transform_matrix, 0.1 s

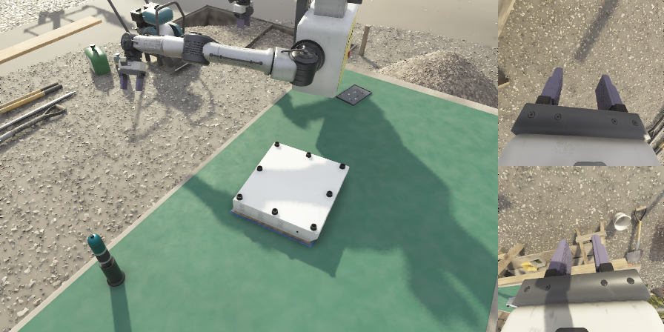R 460 -299 166, 0 0 -100, -34 -94 0, 35. L 714 339 119, -7 55 -83, 99 14 1, 56. Base. Camera -168 1327 878, 25 -67 -70, -94 -34 -1
right matrix: 0.939 -0.344 0.000 0.460 -0.344 -0.939 0.003 -0.299 -0.001 -0.003 -1.000 0.166; gripper: 0.035
left matrix: -0.117 0.991 -0.071 0.714 0.825 0.136 0.548 0.339 0.552 0.006 -0.834 0.119; gripper: 0.056
base: 0.000 0.000 0.000

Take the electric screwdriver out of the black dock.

right matrix: 0.938 -0.346 -0.001 0.460 -0.346 -0.938 0.002 -0.299 -0.002 -0.002 -1.000 0.166
left matrix: -0.091 0.994 -0.062 0.711 0.786 0.110 0.608 0.394 0.611 0.007 -0.792 0.119; gripper: 0.059
